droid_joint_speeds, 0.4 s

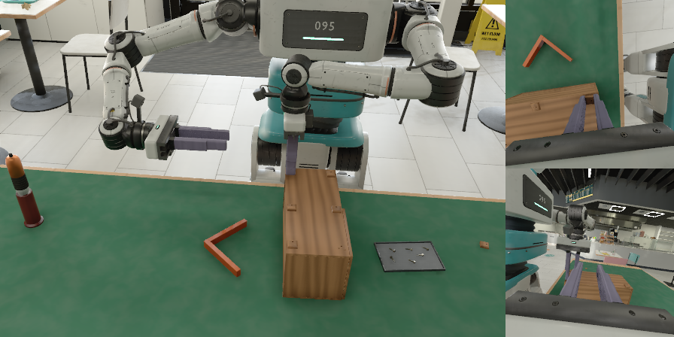R joints 27 73 -47 92 -12 76 -109, 386 -220 267, 0 100 0, 100 0 0, 34. L joints 85 3 -92 105 -95 89 14, 318 -59 158, 0 0 -100, -100 -5 0, 20. Torso joints 387. Base. Camera 1275 -68 813, -82 -8 -57, -10 99 1

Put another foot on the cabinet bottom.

[0.00, 0.00, 0.00, 0.00, 0.00, 0.00, 0.00, 0.74, -0.02, 0.00, -0.03, -0.01, -0.03, -0.02, 0.00, 1.00, 0.000, 0.000, 0.000, 0.000]
